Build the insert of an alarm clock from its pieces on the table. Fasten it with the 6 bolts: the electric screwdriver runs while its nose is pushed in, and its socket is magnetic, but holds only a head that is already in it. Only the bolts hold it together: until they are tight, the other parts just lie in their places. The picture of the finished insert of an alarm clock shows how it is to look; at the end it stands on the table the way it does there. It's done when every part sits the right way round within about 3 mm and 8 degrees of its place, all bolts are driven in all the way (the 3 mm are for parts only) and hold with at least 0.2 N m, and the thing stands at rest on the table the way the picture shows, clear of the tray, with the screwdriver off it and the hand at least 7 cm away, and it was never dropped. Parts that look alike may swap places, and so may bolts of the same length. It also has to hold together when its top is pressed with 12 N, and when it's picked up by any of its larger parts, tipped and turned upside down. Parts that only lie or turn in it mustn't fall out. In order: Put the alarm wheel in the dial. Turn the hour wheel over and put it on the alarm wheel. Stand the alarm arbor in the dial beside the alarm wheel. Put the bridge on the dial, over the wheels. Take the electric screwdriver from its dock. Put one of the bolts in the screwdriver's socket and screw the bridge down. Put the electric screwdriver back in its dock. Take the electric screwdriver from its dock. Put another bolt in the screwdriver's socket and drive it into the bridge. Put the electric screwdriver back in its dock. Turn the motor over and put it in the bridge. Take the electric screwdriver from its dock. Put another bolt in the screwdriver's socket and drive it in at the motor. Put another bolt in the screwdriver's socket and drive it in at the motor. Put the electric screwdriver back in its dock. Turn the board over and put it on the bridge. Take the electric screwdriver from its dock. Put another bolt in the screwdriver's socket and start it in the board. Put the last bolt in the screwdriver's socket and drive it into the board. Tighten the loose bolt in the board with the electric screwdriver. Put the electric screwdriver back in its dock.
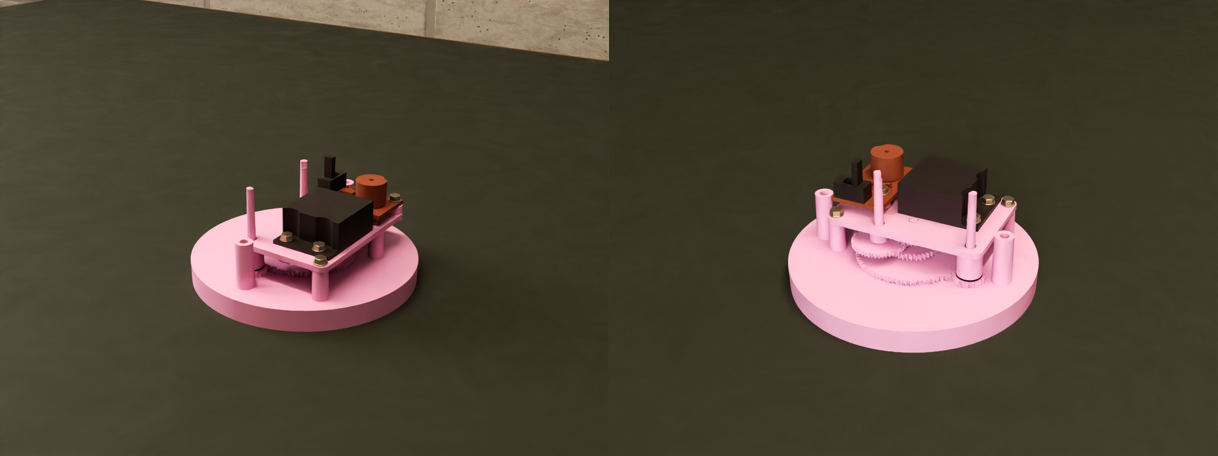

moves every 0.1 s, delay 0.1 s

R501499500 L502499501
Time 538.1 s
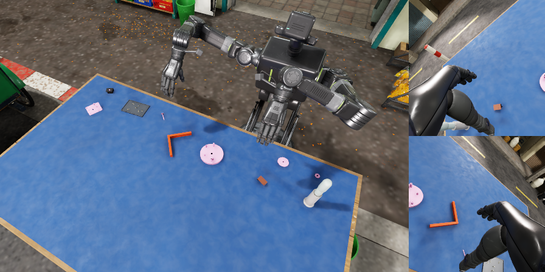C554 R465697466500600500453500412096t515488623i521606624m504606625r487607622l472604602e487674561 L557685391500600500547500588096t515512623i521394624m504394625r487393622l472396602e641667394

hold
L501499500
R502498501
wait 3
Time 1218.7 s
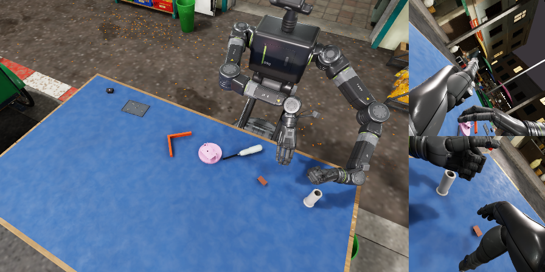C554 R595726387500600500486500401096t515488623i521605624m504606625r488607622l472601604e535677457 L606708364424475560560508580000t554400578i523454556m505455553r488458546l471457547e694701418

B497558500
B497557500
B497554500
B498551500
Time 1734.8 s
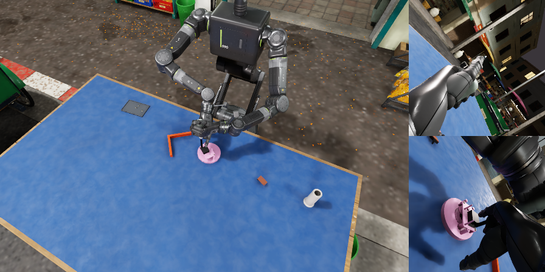C554 R498752429473591468515471405068t515490623i515602625m506544574r490540566l478539559e446696516 L483707425415480549548509587000t566405579i522452588m505455584r489461578l471455574e595732470

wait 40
L500501501
L500503501
L500506501
L499509501
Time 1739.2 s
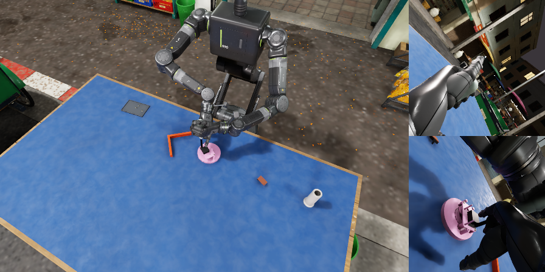C554 R498752429473591468515471405068t515490623i515602625m506544574r490540566l478539559e446696516 L483708425415480549548510587000t566405579i522452588m505455584r489461578l471455574e595732471

L500510501
L500510501
L500511500
L500512500
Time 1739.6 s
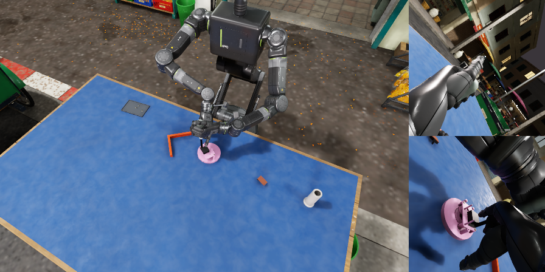C554 R498752429473591468515471405068t515490623i515602625m506544574r490540566l478539559e447696516 L483709426415481549548510587000t567405579i522451588m505455584r489461578l471455574e594733471

L501513500t498499501
L501513499
L501514499
hold
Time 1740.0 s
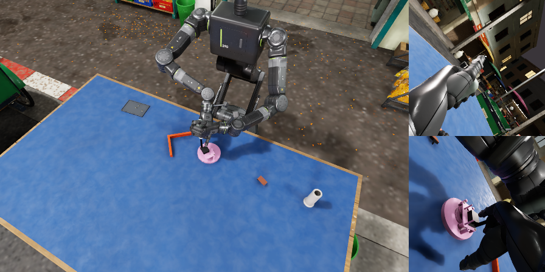C554 R498752429473591468515471405068t515490623i515602625m506544574r490540566l478539559e447696516 L482709426415482550549511587000t569406578i522451588m505455584r489461578l471455574e594733471

hold
L501514498
hold
hold
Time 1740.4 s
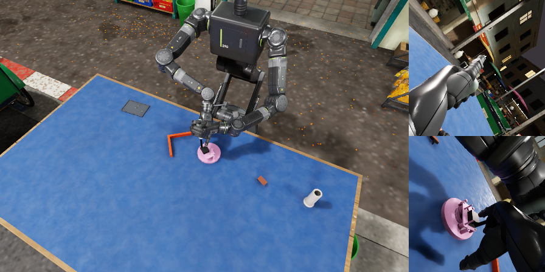C554 R498752429473591468515471405068t515490623i515602625m506544574r490540566l478539559e447696516 L482709426415482550549511587000t569406578i522451588m505455584r489461578l471455574e594733471

L502514499
hold
hold
L501515498
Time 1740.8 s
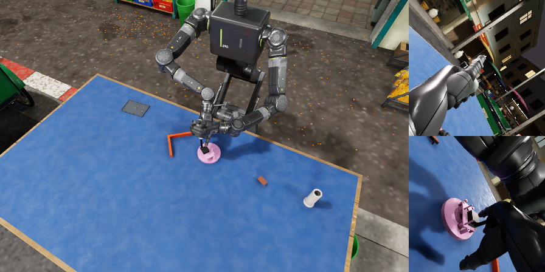C554 R498752429473591468515471405068t515490623i515602625m506544574r490540566l478539559e447696516 L482709426415482550549511587000t569406578i522451588m505455584r489461578l471455574e594733471

hold
hold
hold
hold
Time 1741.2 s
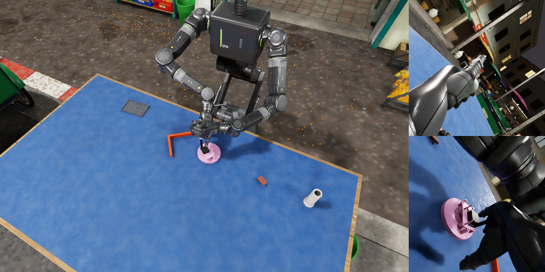C554 R498751429473591468515471405068t515490623i515602625m506544574r490540566l478539559e447696516 L482709426415482550549511587000t569406578i522451588m505455584r489461578l471455574e594733471

hold
hold
hold
hold
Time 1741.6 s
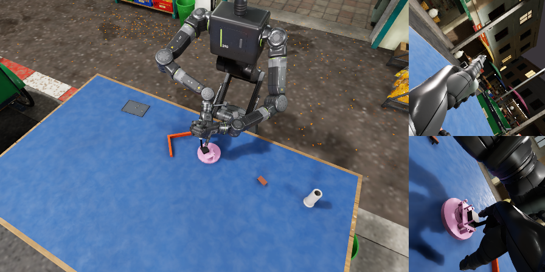C554 R498752429473591468515471405068t515490623i515602625m506544574r490540566l478539559e447696516 L482710426415482550549511587000t569406578i522451588m505455584r489461578l471455574e594733471

hold
hold
hold
L501515499
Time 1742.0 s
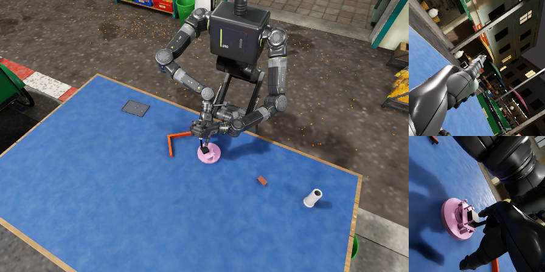C554 R498752429473591468515471405068t515490623i515602625m506544574r490540566l478539559e447696516 L482710426415482550549511587000t569406578i522451588m505455584r489461578l471455574e594733471

hold
hold
hold
L502514498
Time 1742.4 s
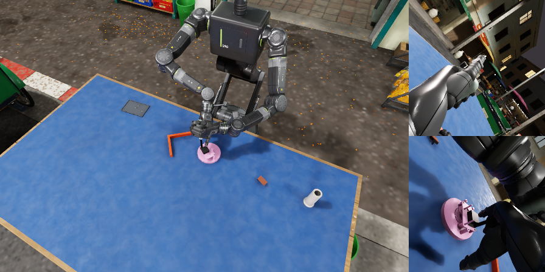C554 R498751429473591468515471405068t515490623i515602625m506544574r490540566l478539559e447696516 L482710426415482550549511587000t569406578i522451588m505455584r489461578l471455574e594733471

hold
L502515498
hold
hold
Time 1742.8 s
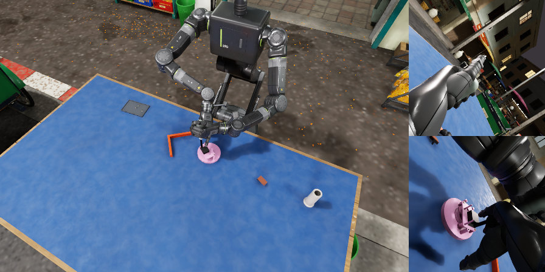C554 R498751429473591468515471405068t515490623i515602625m506544574r490540566l478539559e447696516 L482710426415482550549511587000t569406578i522451588m505455584r489461578l471455574e594733471

hold
hold
Lm500501494l500501498
hold
